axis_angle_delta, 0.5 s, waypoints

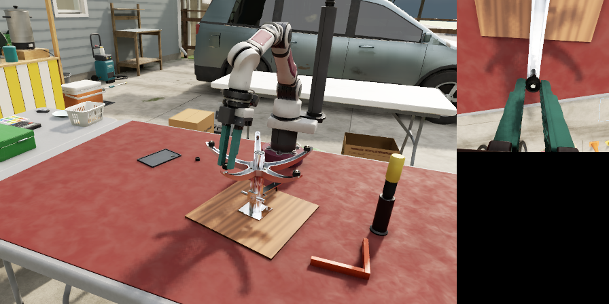R 552 -34 218, 19 -7 -98, 30 95 0, 18. Camera 1217 218 557, -86 -32 -40, -36 93 3

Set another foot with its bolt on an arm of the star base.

position: -0.1 0.0 -0.8; gripper: 1.0
